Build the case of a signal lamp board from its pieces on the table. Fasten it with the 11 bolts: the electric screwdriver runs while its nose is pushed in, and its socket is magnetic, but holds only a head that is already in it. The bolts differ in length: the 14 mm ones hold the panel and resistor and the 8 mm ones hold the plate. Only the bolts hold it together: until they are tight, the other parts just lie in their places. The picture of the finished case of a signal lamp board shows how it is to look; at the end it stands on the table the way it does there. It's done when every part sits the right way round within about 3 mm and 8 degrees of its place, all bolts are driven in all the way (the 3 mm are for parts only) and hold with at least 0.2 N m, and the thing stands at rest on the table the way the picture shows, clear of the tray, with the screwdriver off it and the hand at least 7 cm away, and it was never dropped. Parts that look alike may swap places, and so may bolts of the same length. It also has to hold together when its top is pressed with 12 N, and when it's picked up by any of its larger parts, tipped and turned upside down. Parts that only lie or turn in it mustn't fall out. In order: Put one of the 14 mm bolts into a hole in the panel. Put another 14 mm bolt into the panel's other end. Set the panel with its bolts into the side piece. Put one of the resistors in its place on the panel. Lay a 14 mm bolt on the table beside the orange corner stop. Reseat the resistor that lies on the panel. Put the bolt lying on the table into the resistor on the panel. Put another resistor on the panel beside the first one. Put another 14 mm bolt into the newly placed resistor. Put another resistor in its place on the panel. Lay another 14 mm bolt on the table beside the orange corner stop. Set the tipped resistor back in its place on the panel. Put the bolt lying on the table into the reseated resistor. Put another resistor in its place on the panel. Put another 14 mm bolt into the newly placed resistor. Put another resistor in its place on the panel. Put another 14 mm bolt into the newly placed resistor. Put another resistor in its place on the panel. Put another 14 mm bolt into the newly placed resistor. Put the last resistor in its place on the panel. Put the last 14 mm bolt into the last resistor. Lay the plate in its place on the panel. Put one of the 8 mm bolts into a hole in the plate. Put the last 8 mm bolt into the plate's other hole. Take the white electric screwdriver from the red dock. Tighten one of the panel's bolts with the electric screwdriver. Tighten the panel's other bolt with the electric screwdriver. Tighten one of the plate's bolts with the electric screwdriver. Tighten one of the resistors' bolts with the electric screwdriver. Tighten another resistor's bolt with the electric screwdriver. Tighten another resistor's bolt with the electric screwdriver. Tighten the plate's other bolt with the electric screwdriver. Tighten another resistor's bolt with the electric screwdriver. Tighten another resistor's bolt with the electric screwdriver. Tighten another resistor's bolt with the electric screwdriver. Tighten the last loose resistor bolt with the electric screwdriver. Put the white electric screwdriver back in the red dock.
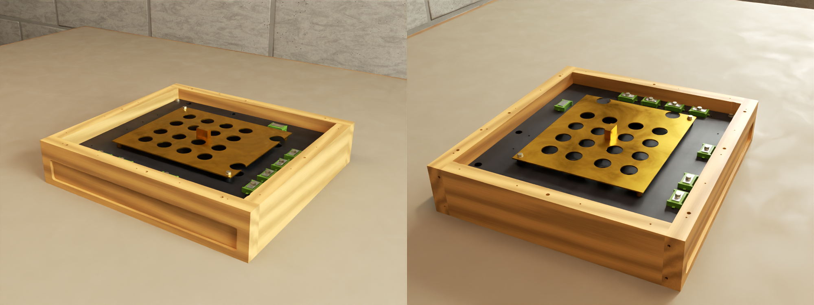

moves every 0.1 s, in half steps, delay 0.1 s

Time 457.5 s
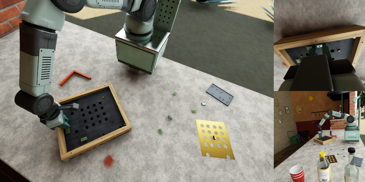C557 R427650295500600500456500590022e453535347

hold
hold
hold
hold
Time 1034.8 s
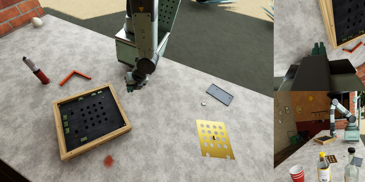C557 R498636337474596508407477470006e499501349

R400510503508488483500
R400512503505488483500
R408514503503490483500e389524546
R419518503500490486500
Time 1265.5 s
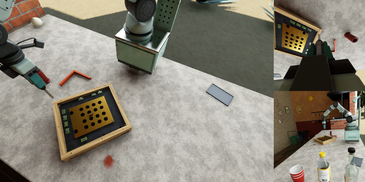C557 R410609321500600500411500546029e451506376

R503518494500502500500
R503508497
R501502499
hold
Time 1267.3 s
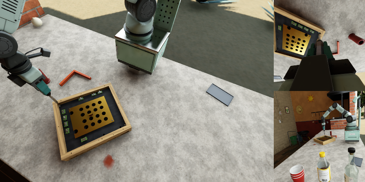C557 R412614319500600500412500547029e451508373

R500510500
R499510499
R500510497
R501508499
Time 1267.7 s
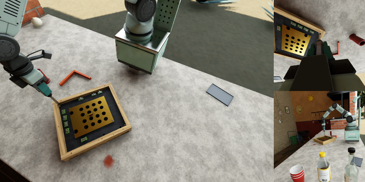C557 R412616319500600500412500547029e450509372

R500508500
R500510500
R500508500
R500506500
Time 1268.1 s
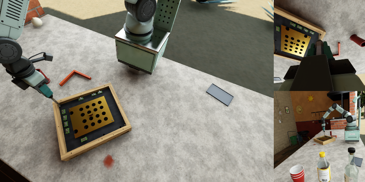C557 R412619318500600500412500547029e450511372

R500504500
R500504500
hold
hold
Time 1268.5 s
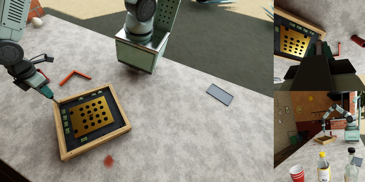C557 R412620318500600500412500547029e449511371

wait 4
R499498499
R496500499
hold
hold
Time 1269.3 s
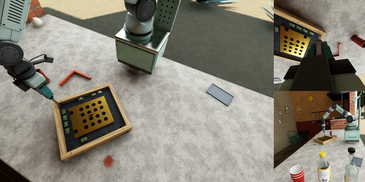C557 R412620318500600500412500547029e449512371

R500500500
R500502500
R500502500
hold
R499500499
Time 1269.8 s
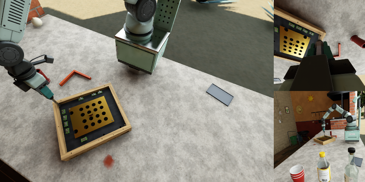C557 R412621318500600500412500547029e449512371

hold
hold
hold
hold
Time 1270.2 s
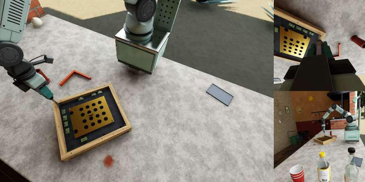C557 R412621318500600500412500547029e449512371

R503500500
hold
R501500501
R499500501
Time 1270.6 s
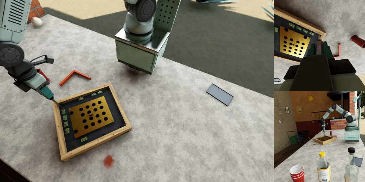C557 R412621318500600500412500547029e449512371

hold
R499500501
hold
hold
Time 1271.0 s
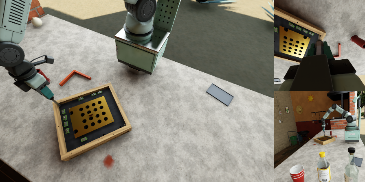C557 R412622318500600500412500547029e449512371

R500500500
hold
R500502500
hold
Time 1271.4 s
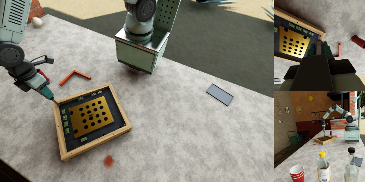C557 R412622318500600500412500547029e449512371

hold
hold
hold
Re524496473
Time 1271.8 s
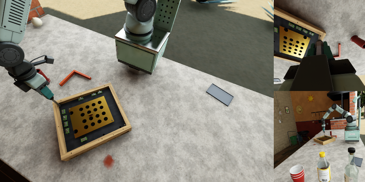C557 R412622318500600500412500547029e449512371

hold
R501504499
R501506501
R501508501
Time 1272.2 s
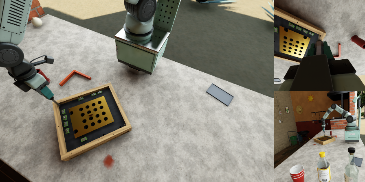C557 R412622318500600500412500547029e451512368

hold
R501508501
hold
R501508501
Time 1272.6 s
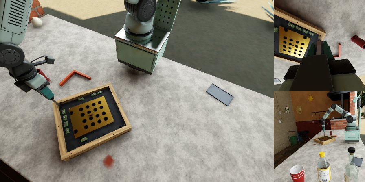C557 R412622318500600499412500547029e451512367

hold
R501508501
R501510501
hold
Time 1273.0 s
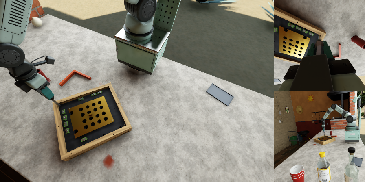C557 R412622318500600499412500547029e451512368

hold
hold
hold
R501510501
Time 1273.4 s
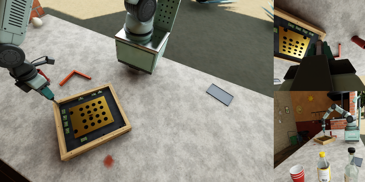C557 R412623318500600499412500547029e451512367

hold
hold
hold
hold
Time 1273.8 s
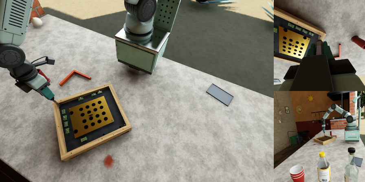C557 R412623318500600499412500547029e451512367

R501510501
hold
hold
hold
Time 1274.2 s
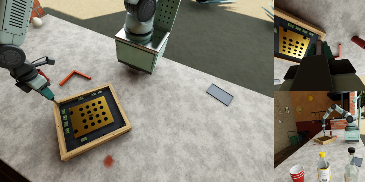C557 R412623318500600499412500547029e451512367

hold
hold
R501510501
hold
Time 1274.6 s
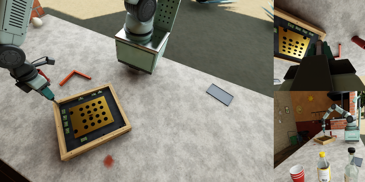C557 R412623318500600499412500547029e451512367

hold
hold
hold
hold
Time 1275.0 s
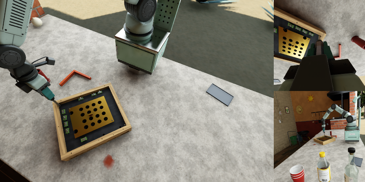C557 R412623318500600499412500547029e451512367

R501510501
hold
hold
hold
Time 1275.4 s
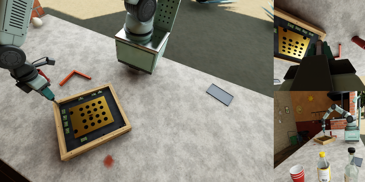C557 R412624318500600499412500547029e451512367

hold
hold
hold
R501510501
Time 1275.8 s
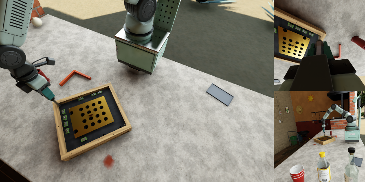C557 R412624318500600499412500547029e451512367

hold
hold
hold
hold
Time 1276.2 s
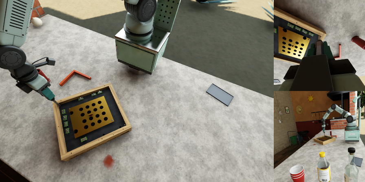C557 R412624318500600499412500547029e451513367

hold
hold
hold
hold
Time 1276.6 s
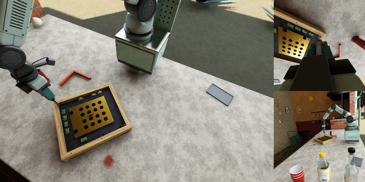C557 R412624318500600500412500547029e451513367

hold
Re524502470
hold
hold
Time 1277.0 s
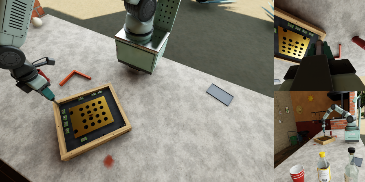C557 R412624318500600499412500547029e453512365

hold
hold
hold
hold
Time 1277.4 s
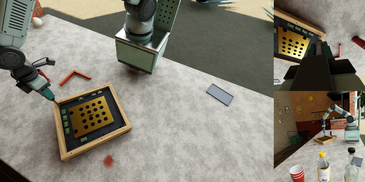C557 R412624318500600500412500547029e454512364

hold
hold
hold
hold
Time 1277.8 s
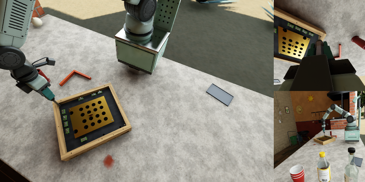C557 R412624318500600500412500547029e454512364

hold
hold
hold
hold
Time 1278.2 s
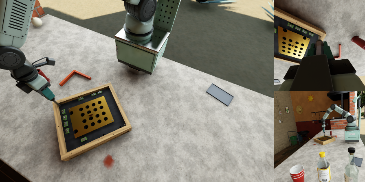C557 R412624318500600500412500547029e454512364

hold
hold
hold
hold
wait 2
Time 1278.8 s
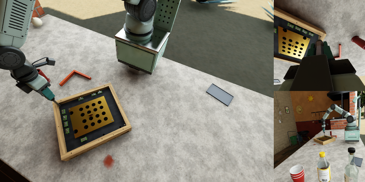C557 R412624318500600500412500547029e454512364

hold
hold
hold
hold
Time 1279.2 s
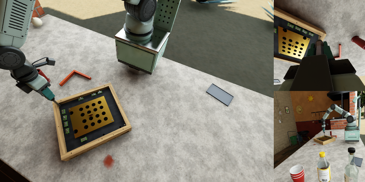C557 R412624318500600500412500547029e454512364

hold
hold
hold
hold
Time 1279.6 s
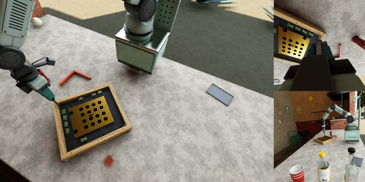C557 R412624318500600500412500547029e454512364

hold
hold
hold
hold
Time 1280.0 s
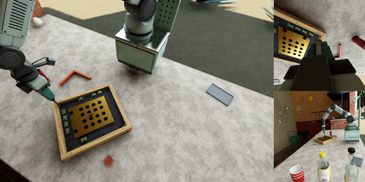C557 R412624318500600500412500547029e454512364

hold
hold
hold
hold
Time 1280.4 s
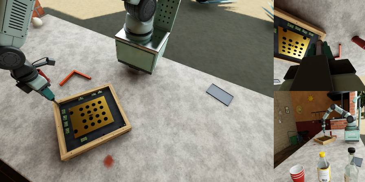C557 R412624318500600500412500547029e454512364

hold
hold
hold
hold
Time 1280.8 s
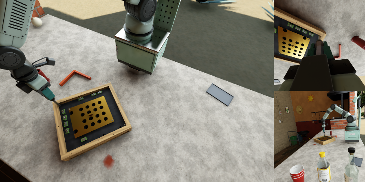C557 R412624318500600500412500547029e454512364

hold
hold
hold
hold
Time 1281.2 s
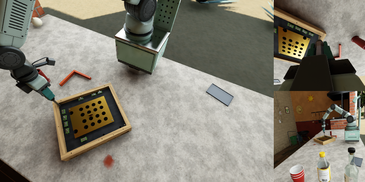C557 R412624318500600500412500547029e454512364

hold
hold
hold
hold
hold
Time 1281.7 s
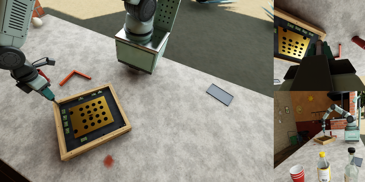C557 R412624318500600500412500547029e454512364

hold
hold
hold
hold
R501506501
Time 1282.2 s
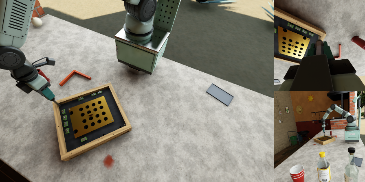C557 R412624318500600500412500547029e454512364

R501500501
R501494501
R501488501
R504476501
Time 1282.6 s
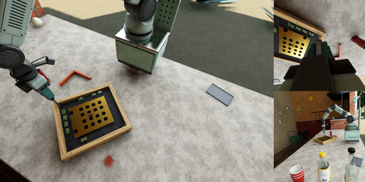C557 R412623318499600499412500547029e455512364

R507456501
R520446494
R546446486
R570452479
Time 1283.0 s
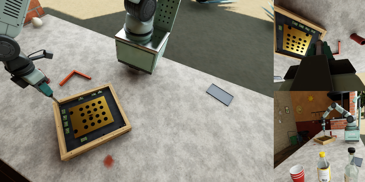C557 R415614318500600500412500547029e458507366

R589464474
R593478473
R597484471
R597488474
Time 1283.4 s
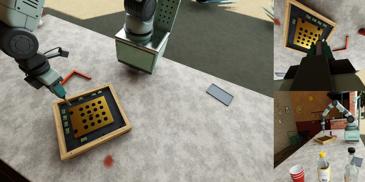C557 R435607312499600500412500547029e469499365

R601492473
R599496476
R599496473
R600498471
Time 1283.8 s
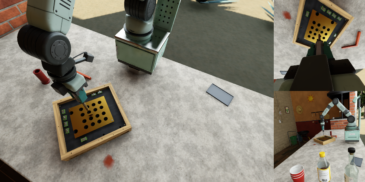C557 R457606306500600500412500547029e480495363

R600502471
R600506471
R596510473
R591514474
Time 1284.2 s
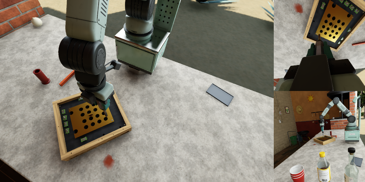C557 R478607300500600500412500547029e491494360

R580518477
R562520482
R535520489
R517516494
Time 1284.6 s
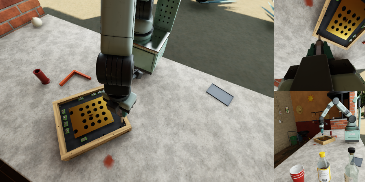C557 R494611295500600500412500547029e498496355

R507510498
R503504500
hold
hold
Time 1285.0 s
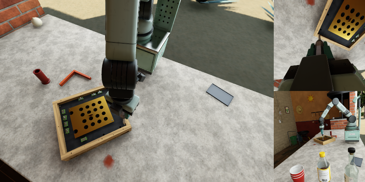C557 R496613295500600500412500547029e499497353

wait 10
R500500500
R500504500
R500508500
R500510500
R500508500
